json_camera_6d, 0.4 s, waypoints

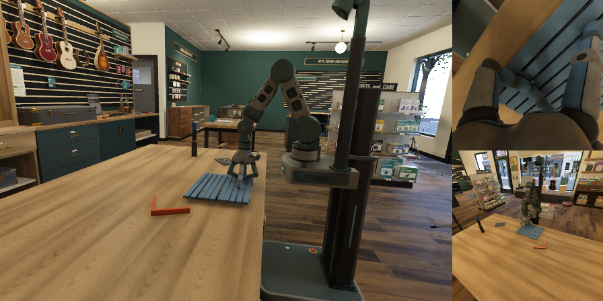R 75 153 1125, -6 99 9, -98 -7 17, 0, tips 0 -7 127, 119 0 143, 0 7 127, -120 0 142. Base. Camera 398, 4 -98 -21
{"arm": {"position": [0.075, 0.153, 1.125], "rotation": [-0.176, 0.079, -0.981, -0.983, -0.075, 0.170], "gripper": 0.000, "thumb": [0.000, -0.007, 0.127], "index": [0.119, 0.000, 0.143], "middle": [0.000, 0.007, 0.127], "ring": [-0.120, 0.000, 0.142]}, "base": [0.000, 0.000, 0.000]}

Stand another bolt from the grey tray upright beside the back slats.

{"arm": {"position": [0.075, 0.153, 1.124], "rotation": [-0.174, 0.072, -0.982, -0.983, -0.075, 0.168], "gripper": 0.003, "thumb": [0.000, -0.012, 0.127], "index": [0.119, 0.000, 0.142], "middle": [0.000, 0.012, 0.127], "ring": [-0.119, 0.000, 0.142]}, "base": [0.000, 0.000, 0.000]}
